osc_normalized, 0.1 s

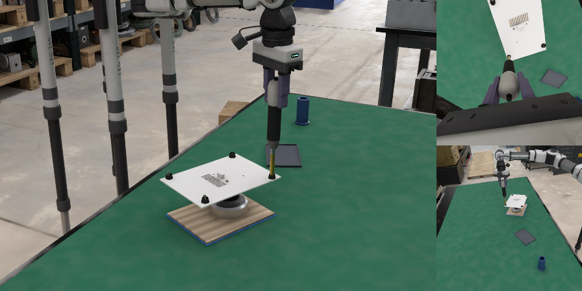R 738 -390 284, 1 1 -100, -87 49 0, 35. Base. Camera 1157 -1436 670, -43 81 -40, 88 47 -1

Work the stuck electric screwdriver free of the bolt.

[0.000, 0.000, 0.000, 0.000, 0.000, 0.000, 0.55, 0.000, 0.000, 0.000]
